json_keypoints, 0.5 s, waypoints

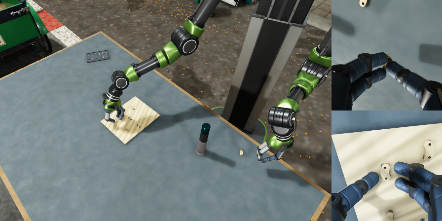R 561 -580 27, 0 0 -100, -95 31 0, 19, tips 0 -19 146, 12 18 147, -12 18 147. L 500 143 83, 30 -21 -93, -24 93 -29, 0, tips 0 7 144, 12 -8 145, -12 -7 145. Base. Camera 1097 -28 992, -56 -28 -78, -44 90 0
{"right": {"points": [560.6, -579.7, 146.7, 579.4, -586.1, 26.7, 542.1, -574.1, 26.6], "thumb": [0.0, -18.7, 145.6], "index": [11.5, 17.5, 146.9], "middle": [-11.5, 17.5, 146.5]}, "left": {"points": [463.9, 167.9, 195.0, 497.9, 152.0, 80.6, 502.7, 133.5, 86.3], "thumb": [0.0, 7.5, 143.9], "index": [11.5, -7.6, 145.3], "middle": [-11.5, -7.4, 145.3]}, "base": [0.0, 0.0, 0.000]}

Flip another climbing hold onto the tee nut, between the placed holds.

{"right": {"points": [560.4, -580.0, 146.6, 579.4, -586.3, 26.7, 541.8, -574.2, 26.6], "thumb": [0.0, -18.9, 146.0], "index": [11.5, 17.7, 146.8], "middle": [-11.5, 17.5, 146.9]}, "left": {"points": [438.8, 159.7, 222.5, 503.8, 128.9, 126.0, 514.4, 117.7, 138.7], "thumb": [0.0, 3.3, 142.3], "index": [11.5, -3.9, 143.6], "middle": [-11.5, -3.7, 143.6]}, "base": [0.0, 0.1, 0.000]}
